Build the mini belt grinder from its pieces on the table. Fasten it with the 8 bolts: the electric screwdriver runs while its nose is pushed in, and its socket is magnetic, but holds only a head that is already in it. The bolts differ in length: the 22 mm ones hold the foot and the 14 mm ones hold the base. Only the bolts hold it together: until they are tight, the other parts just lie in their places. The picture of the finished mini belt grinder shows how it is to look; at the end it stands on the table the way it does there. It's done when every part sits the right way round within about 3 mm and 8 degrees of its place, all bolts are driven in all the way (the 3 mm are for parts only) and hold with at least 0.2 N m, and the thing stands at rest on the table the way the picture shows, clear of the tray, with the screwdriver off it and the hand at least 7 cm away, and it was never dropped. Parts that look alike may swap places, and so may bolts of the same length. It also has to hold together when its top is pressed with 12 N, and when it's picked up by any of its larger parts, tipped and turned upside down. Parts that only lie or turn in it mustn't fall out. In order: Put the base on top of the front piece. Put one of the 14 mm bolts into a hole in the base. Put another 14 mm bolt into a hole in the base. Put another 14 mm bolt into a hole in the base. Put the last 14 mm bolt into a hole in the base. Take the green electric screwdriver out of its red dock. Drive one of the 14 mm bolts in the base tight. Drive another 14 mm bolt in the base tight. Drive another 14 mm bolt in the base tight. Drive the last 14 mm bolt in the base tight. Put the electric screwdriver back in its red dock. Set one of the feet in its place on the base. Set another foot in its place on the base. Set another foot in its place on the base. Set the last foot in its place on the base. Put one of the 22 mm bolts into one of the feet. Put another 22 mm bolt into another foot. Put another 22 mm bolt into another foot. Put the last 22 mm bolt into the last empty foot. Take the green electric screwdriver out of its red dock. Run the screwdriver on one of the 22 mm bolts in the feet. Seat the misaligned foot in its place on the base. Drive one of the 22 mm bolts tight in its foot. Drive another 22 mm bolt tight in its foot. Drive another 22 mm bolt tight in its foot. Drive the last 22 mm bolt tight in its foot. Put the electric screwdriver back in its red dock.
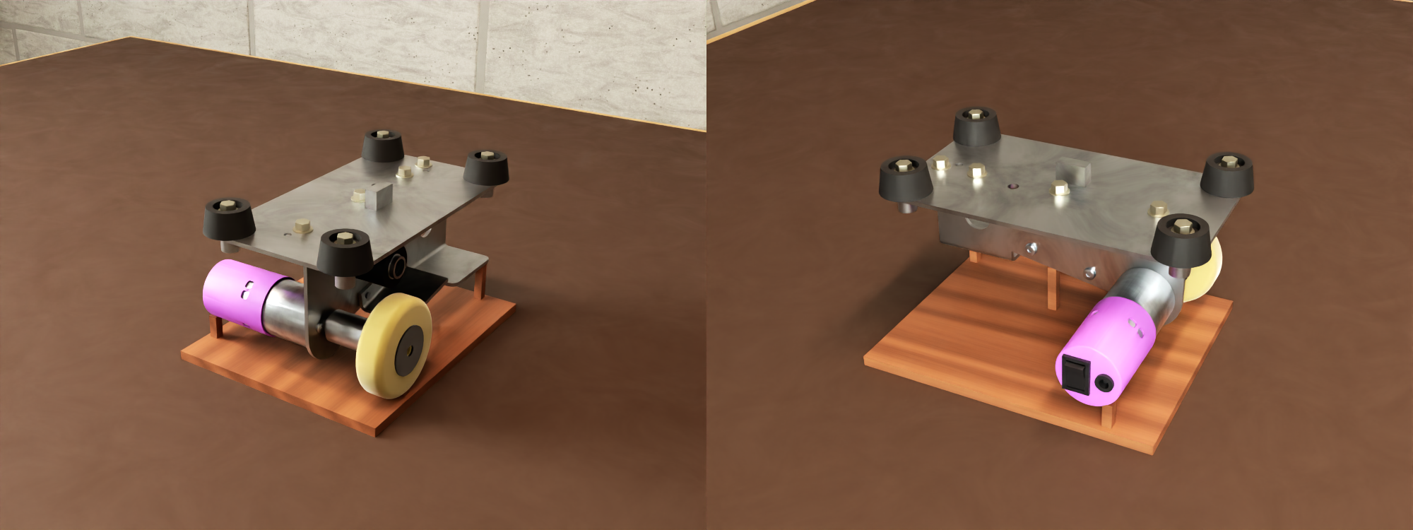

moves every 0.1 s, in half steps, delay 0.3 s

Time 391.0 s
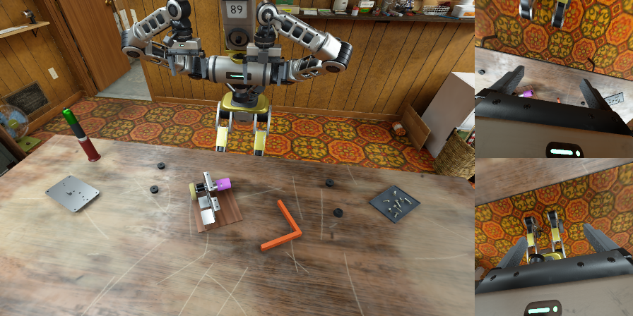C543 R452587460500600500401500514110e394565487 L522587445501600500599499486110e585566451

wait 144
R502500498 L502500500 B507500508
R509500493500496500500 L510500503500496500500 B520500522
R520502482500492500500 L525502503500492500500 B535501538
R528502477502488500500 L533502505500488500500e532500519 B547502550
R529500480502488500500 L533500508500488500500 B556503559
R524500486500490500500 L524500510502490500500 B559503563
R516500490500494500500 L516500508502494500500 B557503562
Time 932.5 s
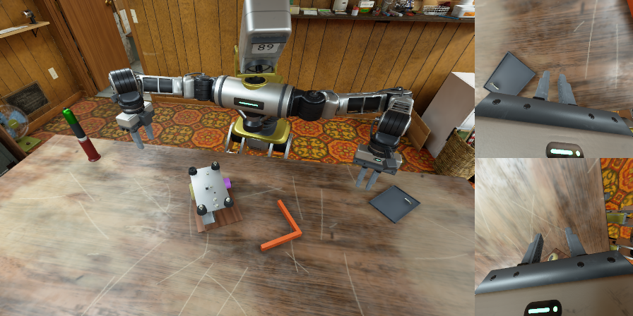C543 R422618396500600500533500595044e390592454 L600636365494598484412502547018e642598433

L599520496524456499500
L597524494524456501500
L593528494524454501500
L585530493522458502500
L569530493518466504500
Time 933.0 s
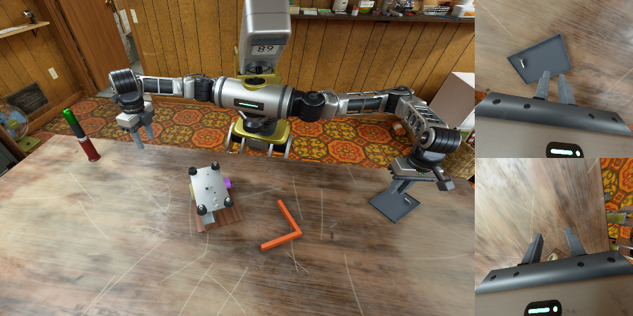C543 R422619396500600500533500595044e390592454 L627640364501600505400500506018e642596431

L549528495514474503500
L528522497508484501500
L514516498504494498500
L506508499
L502502498500500500500
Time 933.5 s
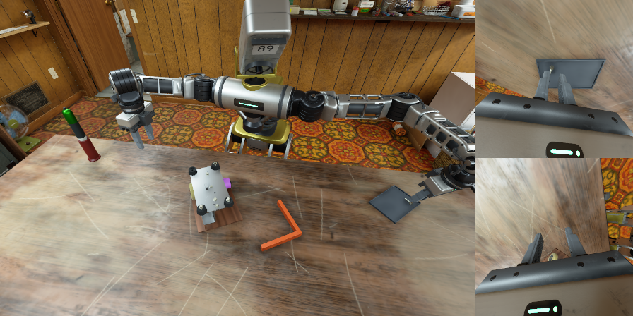C543 R422618396500600500533500595044e390592454 L648648363492597524405499470018e641597422

hold
hold
hold
hold
hold
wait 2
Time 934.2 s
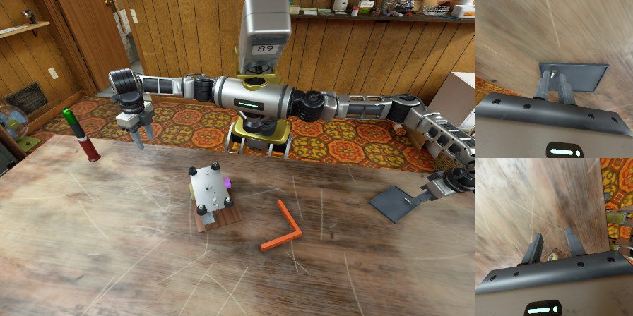C543 R422618396500600500533500595044e390592454 L650649363492597525405500468018e641597420

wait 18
L500504500
L498508502
L497514506
L497518508500502500500
L497520506
L495522506
L495520506
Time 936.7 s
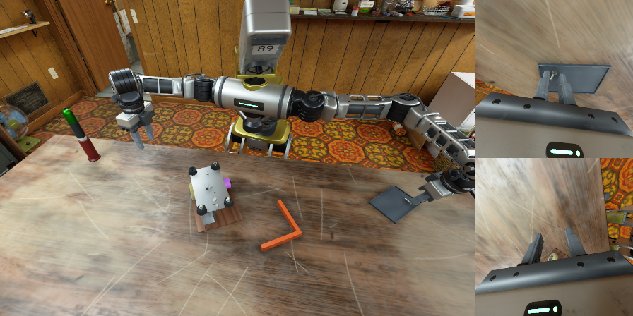C543 R422618396500600500533500595044e390592454 L649652364492597525405500468018e641597421

L497516506
L498512504e502506504
L498508502
hold
hold
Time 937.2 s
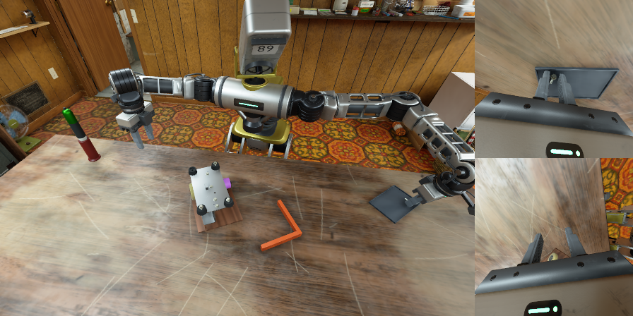C543 R422618396500600500533500595044e390592454 L648657365492597525405500469018e641596422

L500502502500502500482
hold
hold
L500502500
hold
hold
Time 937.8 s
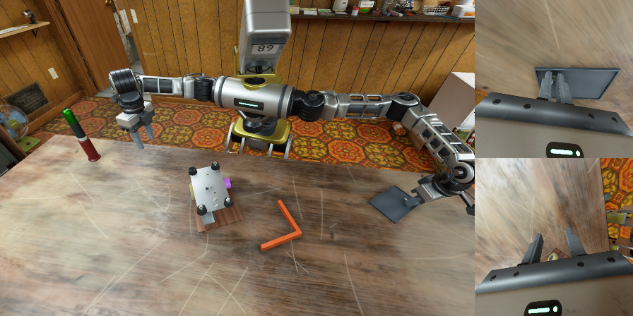C543 R422618396500600500533500595044e390592454 L648657365492597524405500470010e641597423

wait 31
L500498500
L500492498
L496482496498502500500
L485474494496506500500
L466468494492514499500
L446464498488524499500
L423462502484532500500
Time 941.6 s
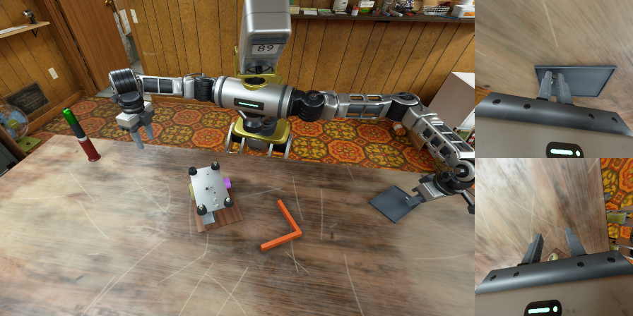C543 R422618396500600500533500595044e390592454 L648655365492597524404500470011e641597423

L409464502480538502500
L403468502480540502500
L399472501479540504500e501508514
L397476501479538506500
L397478501481540508500
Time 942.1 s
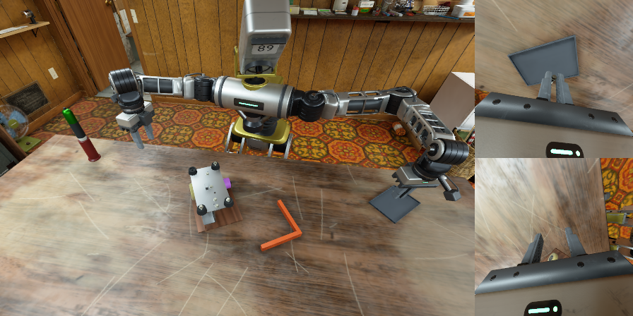C543 R422618396500600500533500595044e390592454 L629645365498599511400498498011e641595429

L395478501481540510500
L393480501481540510500
L391480503481540510500
L391482504483540512500
L391484506484540514500
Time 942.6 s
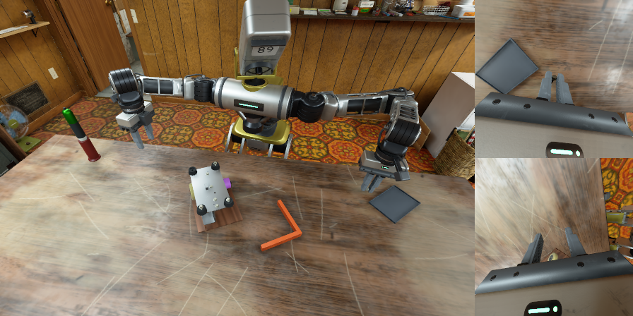C543 R422618396500600500533500595044e390593454 L602639365494600493406497534011e642597430

L391484505484540516500
L391484501486540517500
L391482501488540519500
L391482503488540519500
L391484505488540519500
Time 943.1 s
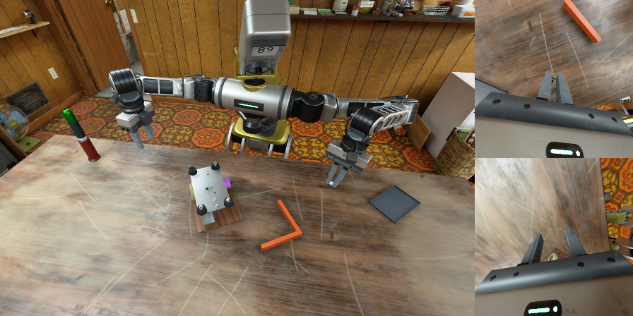C543 R422618396500600500533500595044e390593454 L575635366480597483423495564011e641599420

L389486504490540521500e466510424
L389486506492540521500
L389488508494540521500e452510422
L388488510496540522500
L390486512496538522500e438512425
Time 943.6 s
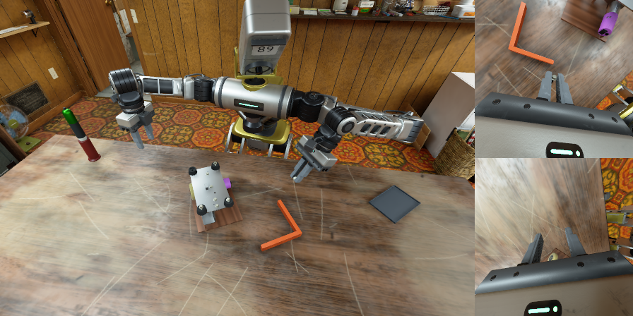C543 R422618396500600500533500595044e390592454 L543630368456588486457493590011e634603399

L390486512498538522500
L388482510500540522500
L388484510502540522500
L390490512502538522500
L394492515504538523500
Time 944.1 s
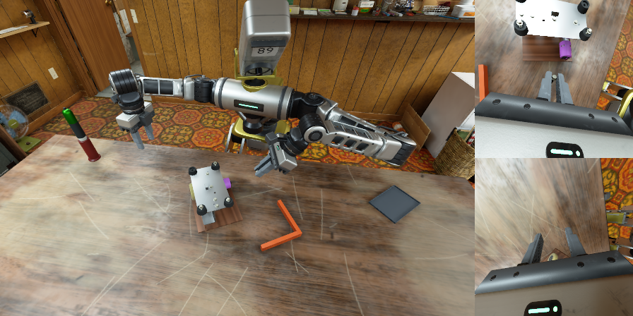C543 R422619396500600500533500595044e390593454 L513626371437578503494491599011e618607378

L396492515506538521500
L404494514506536519500
L420498512506530517500
L443502508505522513500
L465502504503512508500
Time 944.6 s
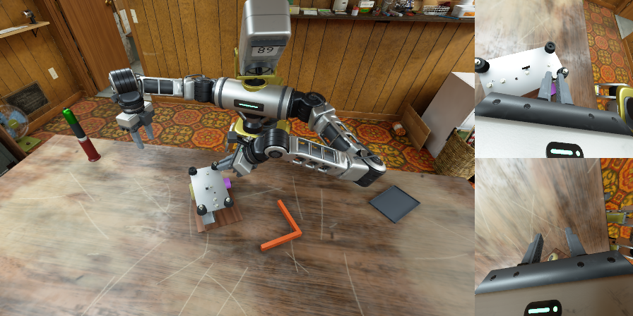C543 R422618396500600500533500595044e390593454 L484623375430564531532490594011e593614364

L482502500502506504500
L494502499
hold
hold
hold
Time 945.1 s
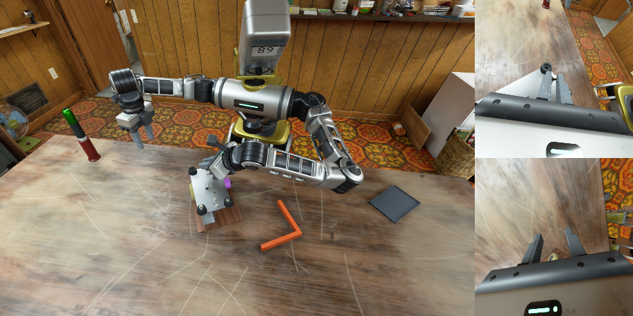C543 R422618396500600500533500595044e390593454 L473623376430557543547490588011e578619361

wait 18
L498500500
L490500501
L481500504
L473500507
L467502507
L463504506
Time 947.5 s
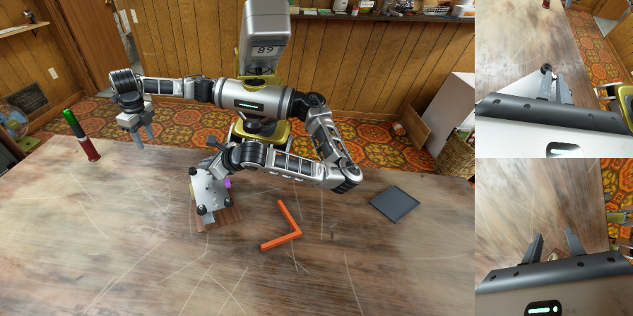C543 R422618396500600500533500595044e390593454 L472624376430557543546490588011e577619361

L467506505
L477506506
L488508503
L496510502
L498508500
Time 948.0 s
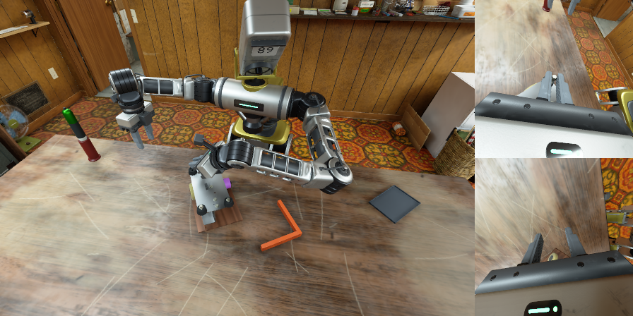C543 R422618396500600500533500595044e390593454 L464624378430557543547490588011e569619360

L500506500
L500506500
L500506500
hold
L498504498
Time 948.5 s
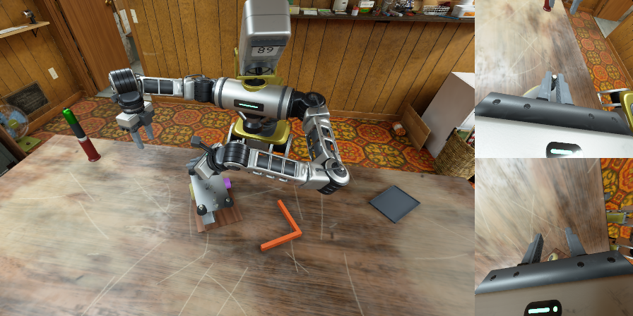C543 R422618396500600500533500595044e390593454 L462626378430557543546491588011e568619360

L498504500
L498504502
hold
L496504502
hold
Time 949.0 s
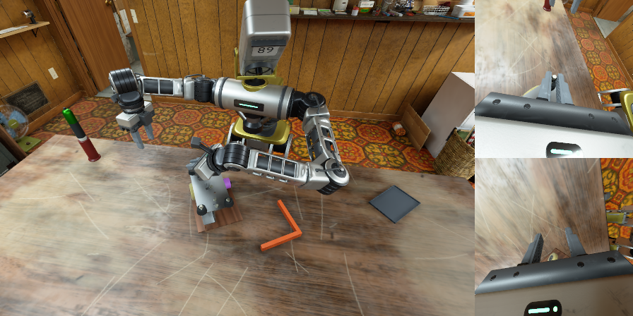C543 R422618396500600500533500595044e390593454 L462627378430557543546490588011e568620360

L498504504
hold
L500500502
L498502498
L500504498
hold
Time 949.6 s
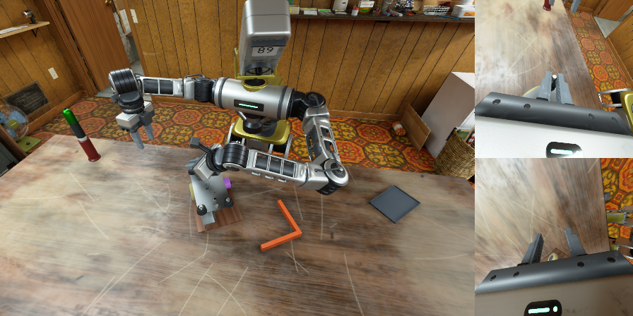C543 R422618396500600500533500595044e390593454 L461627379430557543546490588011e568620360

hold
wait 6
L500500498500500502500
L502500498502500504500
L502500498505500509500
L502498498507500511500
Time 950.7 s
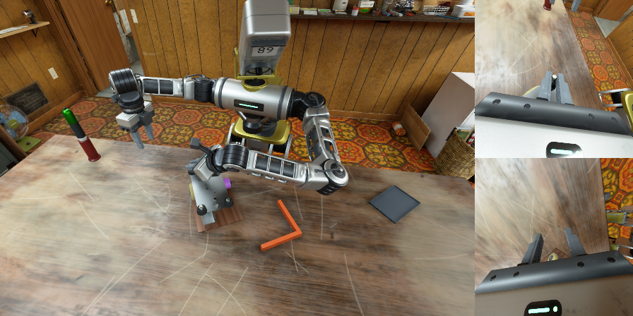C543 R422618396500600500533500595044e390593454 L461628379430557543546490588011e568620361

L500500498507500511500
L500502500505500507500
L500504500
L500504500500500502514
L500502500500500502507
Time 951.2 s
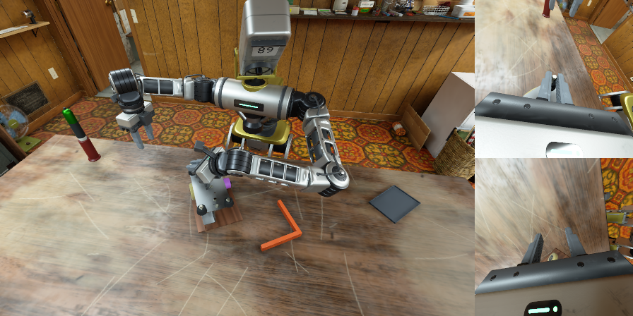C543 R422618396500600500533500595044e390593454 L462628378426550545547490588011e570624362

L500502500500500500500
hold
hold
hold
hold
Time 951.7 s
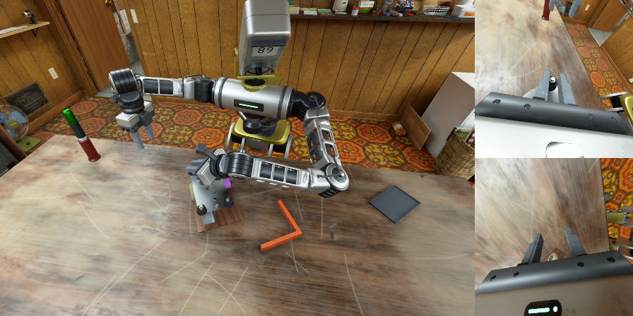C543 R422618396500600500533500595044e390593454 L462628378425548546547490588018e570626362

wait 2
L500496500
L502492500500500500513
L508486497
L517482492
L524480486e520484498
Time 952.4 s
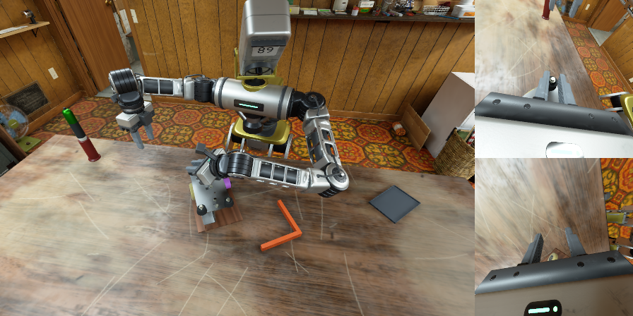C543 R422618396500600500533500595044e390593454 L462628378425548546547490588018e570625362

L526480483
L522484486
L513492489
hold
hold
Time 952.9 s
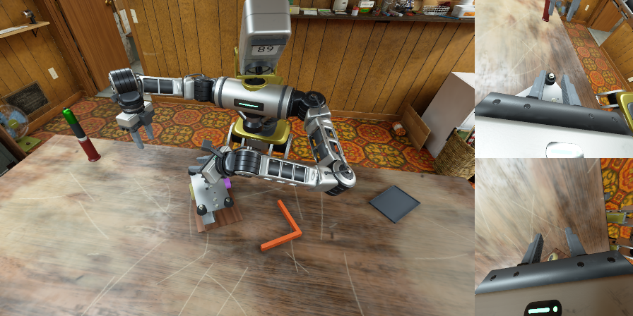C543 R422618396500600500533500595044e390592454 L466623376425548546547490588031e574622361

L500500500
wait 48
E494499
E474495
E444490
E410485
E381480
E363477
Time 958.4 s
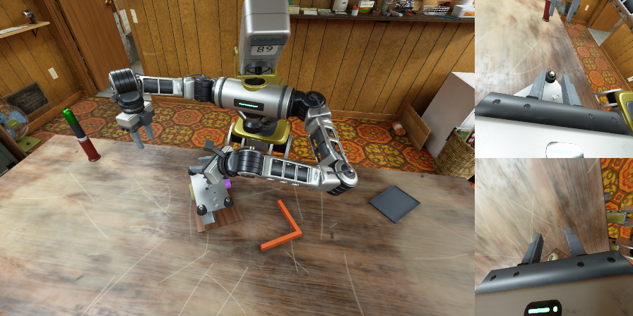C543 R422618396500600500533500595044e390592454 L468622374425548546547490588031e575622361

E358476
E368478
E390482
E423487
hold
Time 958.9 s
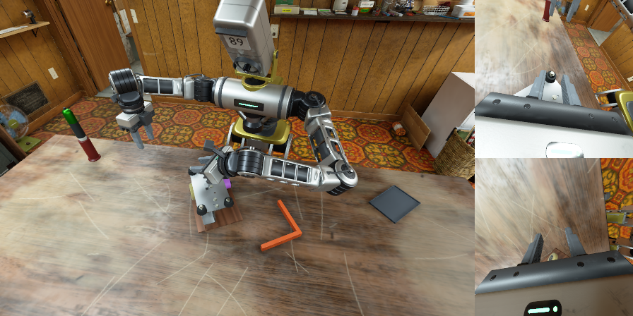C543 R422618396500600500533500595044e390592454 L468622374425548546547490588031e575622361

hold
hold
hold
hold
hold
